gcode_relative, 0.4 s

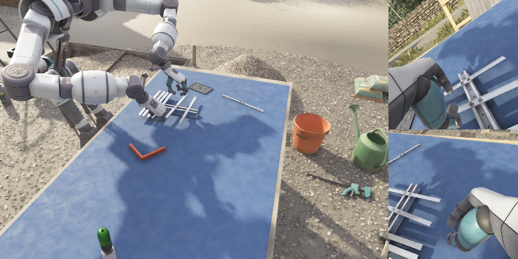R 667 -270 121, -33 46 -82, 93 0 -38, 12, tips 21 42 153, 33 74 155, 9 74 154. L 689 10 95, 5 0 -100, -100 0 -5, 12, tips 24 -36 133, 26 -81 135, 9 -55 92. Base. Camera 1231 -1429 968, -24 77 -59, 95 30 2

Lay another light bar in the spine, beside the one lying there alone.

T1 G91 G1 X0.0 Y0.0 Z0.0 A0.0 B0.0 C0.0 S12.4
T2 G91 G1 X-0.3 Y11.5 Z-0.8 A0.0 B0.0 C0.0 S12.2
